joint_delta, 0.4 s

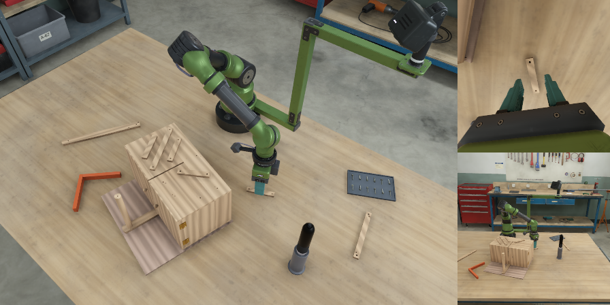R joints 6 47 71 121 -74 66 -36, 224 268 803, 0 0 -100, -91 -41 0, 44. Camera 813 622 1745, -50 -41 -76, -63 77 0

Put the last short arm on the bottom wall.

R487510482500489487514482
